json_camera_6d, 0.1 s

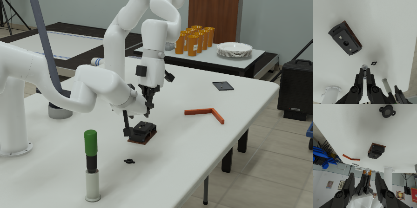R -62 27 1556, 29 33 90, -96 8 28, 46. L -33 -18 1669, -13 98 15, 63 20 -75, 7. Camera 786, 2 -93 -37
{"right": {"position": [-0.062, 0.027, 1.556], "rotation": [-0.021, 0.941, -0.337, -0.957, 0.078, 0.279], "gripper": 0.046}, "left": {"position": [-0.033, -0.018, 1.669], "rotation": [0.766, 0.006, 0.642, 0.628, 0.202, -0.751], "gripper": 0.007}}

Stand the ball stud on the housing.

{"right": {"position": [-0.069, 0.029, 1.547], "rotation": [0.181, 0.826, -0.535, -0.955, 0.277, 0.105], "gripper": 0.046}, "left": {"position": [-0.042, -0.012, 1.698], "rotation": [0.933, -0.023, 0.359, 0.352, 0.264, -0.898], "gripper": 0.000}}
